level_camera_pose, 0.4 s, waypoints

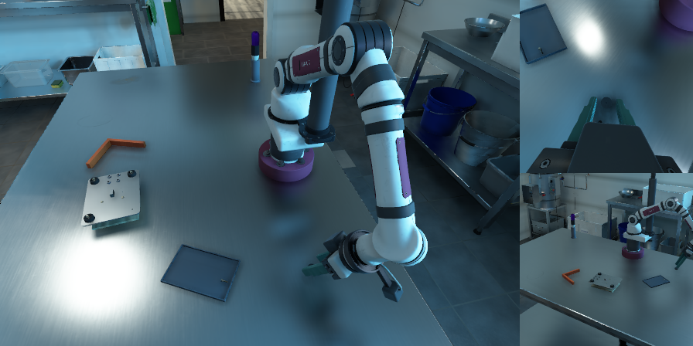R 120 554 309, -31 88 35, 75 1 66, 36. Camera 588, 0 68 73, 100 0 0
R530639327469588535575501566036

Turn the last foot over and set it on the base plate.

R530644328
